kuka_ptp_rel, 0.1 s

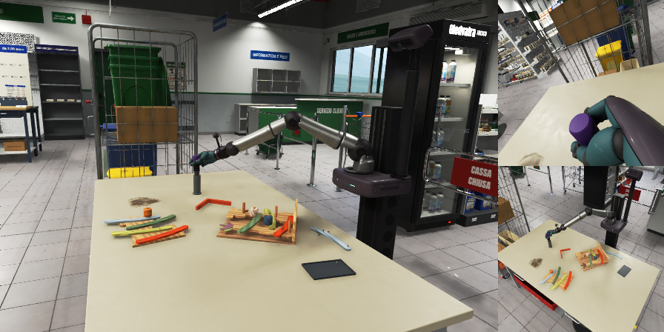R joints 32 68 -7 49 49 -4 33, 772 -475 172, 87 1 -49, -1 -100 -3, 5, tips 15 37 123, 23 57 124, 6 58 125, -11 42 56, -22 42 51. Torso joints 642. Base. Camera 1203 1310 573, -38 -90 -22, -92 39 3

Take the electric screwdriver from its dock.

PTP_REL {A1 -1.48, A2 -0.95, A3 -3.48, A4 0.10, A5 1.62, A6 1.86, A7 1.09}
GRIP(0.0)
